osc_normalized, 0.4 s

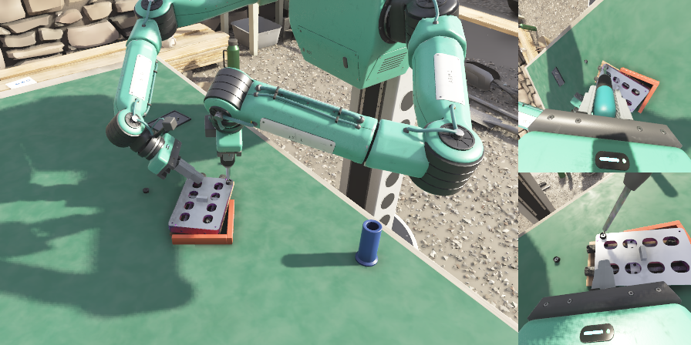R 549 16 804, -60 46 -66, 59 81 2, 0. L 536 148 960, -24 -46 -85, 44 73 -52, 33. Base. Camera 975 887 1527, -46 -66 -59, -82 57 0

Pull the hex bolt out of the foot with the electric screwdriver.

[0.000, 0.000, 0.000, 0.000, 0.000, 0.000, 0.99, 0.000, 0.000, 0.000, 0.000, 0.000, 0.000, 1.00, 0.000, 0.000, 0.000]
